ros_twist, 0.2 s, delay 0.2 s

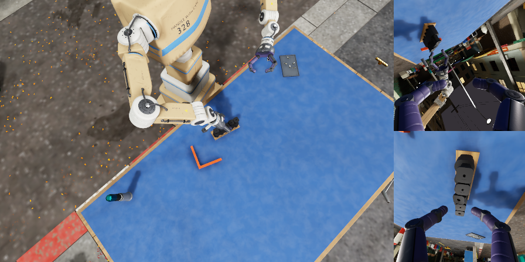R 457 -260 119, 31 36 -88, -88 47 -11, 45, tips 0 -31 146, 0 31 146. L 475 18 224, 28 -95 -10, 87 21 45, 45, tips 0 32 130, 0 -30 131. Base. Camera 551 -592 1136, -19 21 -96, 84 54 -5

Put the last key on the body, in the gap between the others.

right_twist: {linear: {x: 0.000, y: 0.001, z: 0.012}, angular: {x: 0.00, y: 0.00, z: 0.00}}
right_gripper: {position: 0.046}
right_thumb: {thumb_x: 0.000, thumb_y: 0.000, thumb_z: 0.000}
right_index: {index_x: 0.000, index_y: 0.000, index_z: 0.000}
left_twist: {linear: {x: 0.000, y: 0.000, z: 0.000}, angular: {x: 0.00, y: 0.00, z: 0.00}}
left_gripper: {position: 0.045}
left_thumb: {thumb_x: 0.000, thumb_y: 0.000, thumb_z: 0.000}
left_index: {index_x: 0.000, index_y: 0.000, index_z: 0.000}
cmd_vel: {linear: {x: 0.000, y: 0.000}, angular: {z: 0.00}}
